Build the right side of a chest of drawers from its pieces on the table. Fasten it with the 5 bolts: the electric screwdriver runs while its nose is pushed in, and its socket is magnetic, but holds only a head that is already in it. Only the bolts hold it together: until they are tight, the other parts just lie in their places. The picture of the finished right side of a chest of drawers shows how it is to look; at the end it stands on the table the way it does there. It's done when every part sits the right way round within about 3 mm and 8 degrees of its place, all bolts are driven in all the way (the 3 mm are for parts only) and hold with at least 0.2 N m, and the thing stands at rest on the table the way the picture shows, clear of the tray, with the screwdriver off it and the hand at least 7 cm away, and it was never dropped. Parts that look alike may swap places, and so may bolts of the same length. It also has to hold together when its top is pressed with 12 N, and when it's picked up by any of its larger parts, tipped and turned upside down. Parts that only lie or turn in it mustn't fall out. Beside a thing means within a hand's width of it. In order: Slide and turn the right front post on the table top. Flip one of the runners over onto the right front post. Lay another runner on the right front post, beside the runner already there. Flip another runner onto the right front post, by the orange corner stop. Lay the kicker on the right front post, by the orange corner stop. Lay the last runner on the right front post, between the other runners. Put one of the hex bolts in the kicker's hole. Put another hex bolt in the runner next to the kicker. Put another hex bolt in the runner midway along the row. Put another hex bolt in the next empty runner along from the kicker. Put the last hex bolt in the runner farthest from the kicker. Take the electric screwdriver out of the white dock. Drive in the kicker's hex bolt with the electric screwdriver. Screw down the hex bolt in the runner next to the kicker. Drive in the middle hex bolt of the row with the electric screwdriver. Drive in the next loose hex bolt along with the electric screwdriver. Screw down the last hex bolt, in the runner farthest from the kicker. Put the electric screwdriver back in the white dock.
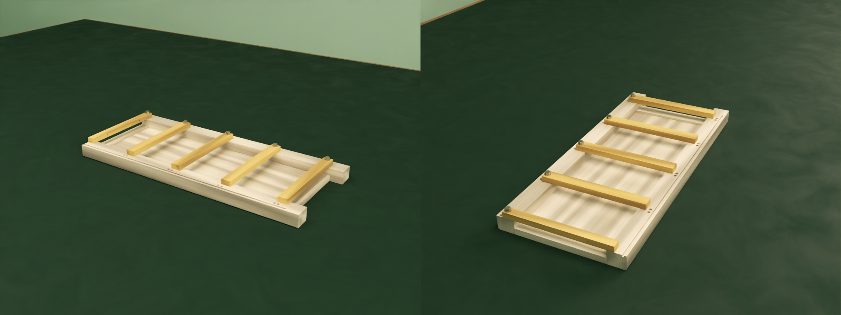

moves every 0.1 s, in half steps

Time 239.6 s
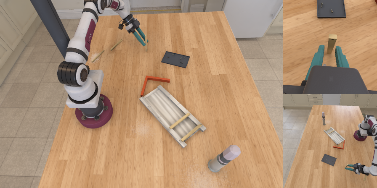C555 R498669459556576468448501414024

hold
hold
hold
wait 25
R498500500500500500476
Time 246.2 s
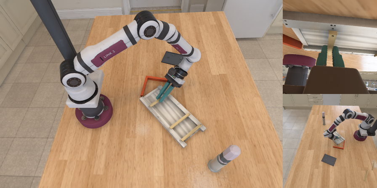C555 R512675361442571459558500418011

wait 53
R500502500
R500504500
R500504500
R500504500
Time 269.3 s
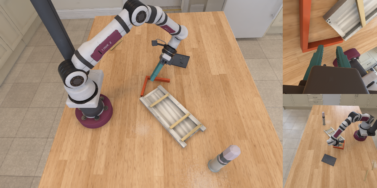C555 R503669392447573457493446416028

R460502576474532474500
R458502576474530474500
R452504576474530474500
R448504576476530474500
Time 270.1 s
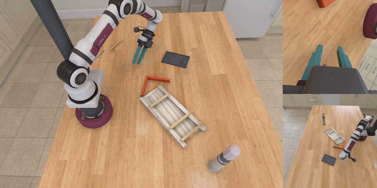C555 R482671422456574449441434454032

R432502560482528472500
R430502558482528472500
R430502556482530474500
R428504554484530474500
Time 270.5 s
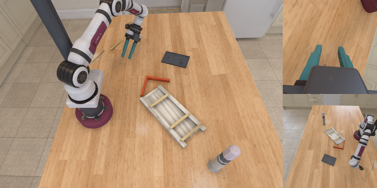C555 R468671434462575446421443477036

R424504548484532472500
R420504544484532472500
R420504540482534472503
R420506538482536472500
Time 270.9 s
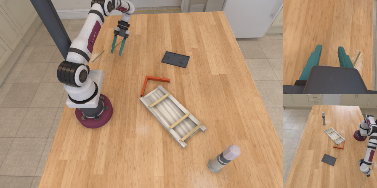C555 R454671442465576445410457499036

R418506533482538470500
R420508530482538470495
R426508526482540470500
R434510522482542472500
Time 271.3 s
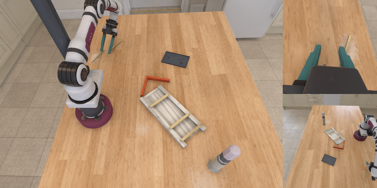C555 R436673449467575443407483532034

R446510518484540474500
R456510512486532480500
R468510508492518488500
R476510504496508496500
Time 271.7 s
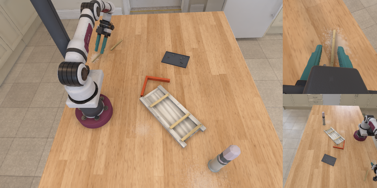C555 R426675451466574443415501552034

R486508502
hold
hold
hold
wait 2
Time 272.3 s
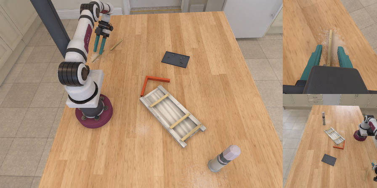C555 R424676452465574443416502554034

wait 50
R500502500500500500485
R498512500
R498522500
R498522500
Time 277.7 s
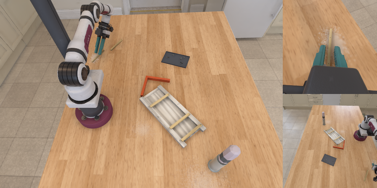C555 R424678452465574443416502553019

R500518500502500500500
R500510500
hold
hold
R500500500500500500481
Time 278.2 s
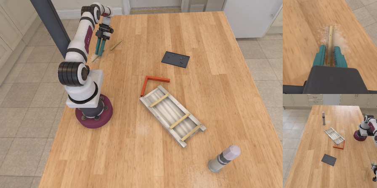C555 R424680452465575443416501554019

hold
hold
hold
hold
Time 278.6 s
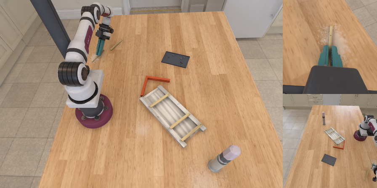C555 R424680452465574443416501554005

hold
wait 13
R500494500
R500476500
R502460498502496502500
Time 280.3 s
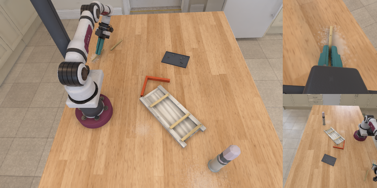C555 R424677452465575443415501553005

R510456490506480512500
R518462480512466524500
R524474476516454532500
R528482474518446536500
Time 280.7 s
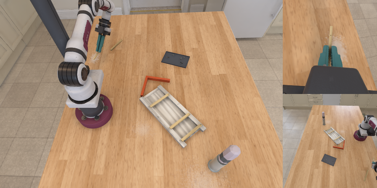C555 R428671448467575442406481529005

R530488472518444540500
R534490470518446540500
R536490468518446542500
R538492466518446542500
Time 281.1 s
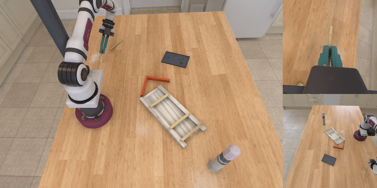C555 R435668442468573440413452488005

R540492464518448542500
R538492464518450544500
R540494464518450544500
R540496462518450544500
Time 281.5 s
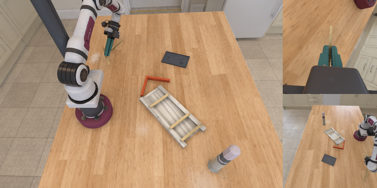C555 R443667434467572439442433453005

R540494462518450544500
R540494464520452544500
R538496464520452546500
R538496464520452546500
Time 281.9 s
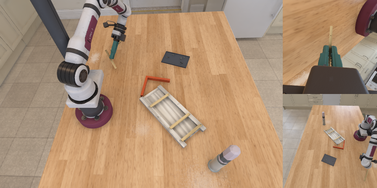C555 R450666428465570438480430432005

R538500464520452546500
R536502466522452546500
R534502466524452546500
R534500468524452544500
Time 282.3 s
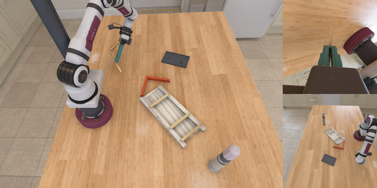C555 R458666419463569438532447422005

R532502470524452544500
R530502474522452546500
R526502476522452546500
R522504480524454542500
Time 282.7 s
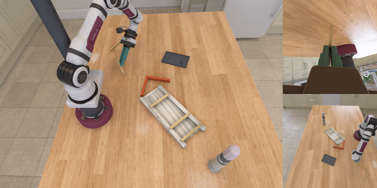C555 R464666414462567437570477433005

R518504482522458536500
R514504486516464530500
R510504490510474520500
R508506492506486512500
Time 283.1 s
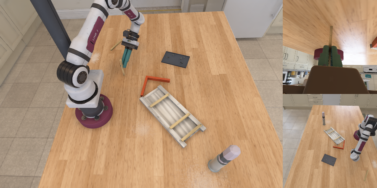C555 R467667411463567435586498449005

R506506494
hold
hold
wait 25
R500506500500500496500
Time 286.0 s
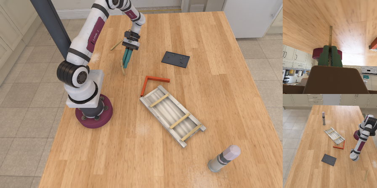C555 R467667411462567436587500450005

R500508500498500496500
hold
R500510498
R500512498502500496500
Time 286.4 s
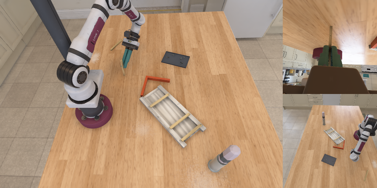C555 R467667411463566435587499450005

R500514498502500496523
hold
hold
hold
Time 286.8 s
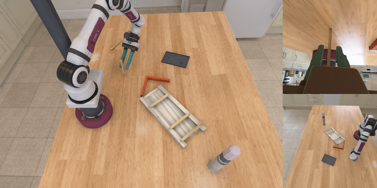C555 R467669410464566435587498450028

hold
hold
R500498500500504502500
R500500500498516506500
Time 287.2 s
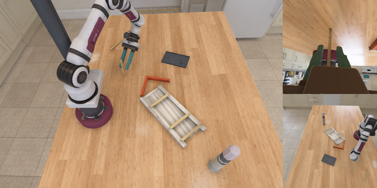C555 R467669410463567435586499449028

R500500500494532508500
R500502498488548510500
R500502496486560514500
R498502496488566516500
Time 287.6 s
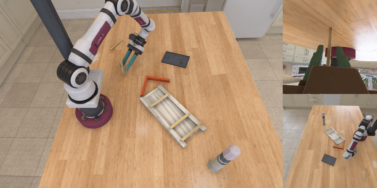C555 R467669410439559447566500425028

R498500496488568518500
R498500496490568520500
R498502498494568520500
R496502498496568520500
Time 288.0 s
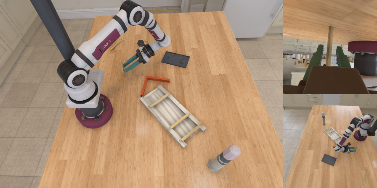C555 R467670410413546480523500403028

R496500498498566520500
R498498500500566520500
R498500502502562520500
R500500502504556516500
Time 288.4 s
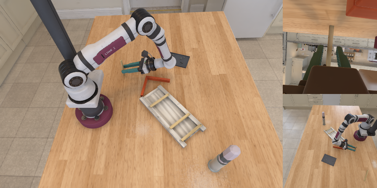C555 R467670409408532523475500403028

R500500502504546512500
R498500500504532510500
R498500500502520506500
hold
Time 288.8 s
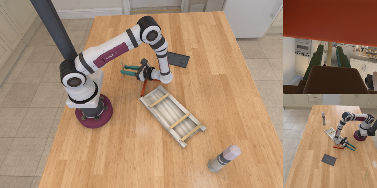C555 R467670409415524547451499413028

R500500500500502500500
hold
hold
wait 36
R500500500500500500472
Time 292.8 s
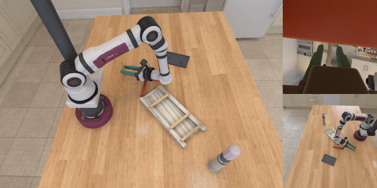C555 R467670409416524548450499413028

hold
hold
hold
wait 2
R500492500
